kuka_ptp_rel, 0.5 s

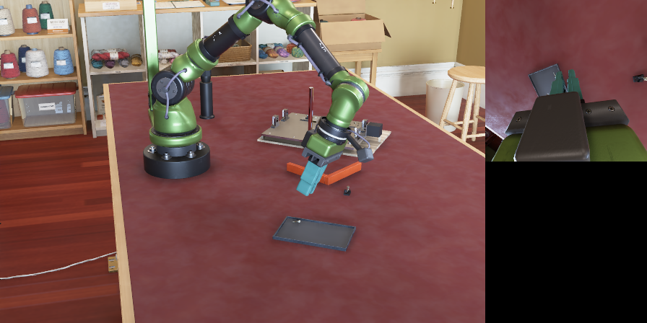R joints 28 46 -35 86 -142 -86 7, 232 -350 68, -35 13 -93, 68 72 -15, 11. Camera -162 -1522 617, 20 91 -37, 98 -22 -1

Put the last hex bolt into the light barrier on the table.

PTP_REL {A1 8.31, A2 5.78, A3 5.12, A4 -6.27, A5 -4.26, A6 -5.13, A7 -17.67}
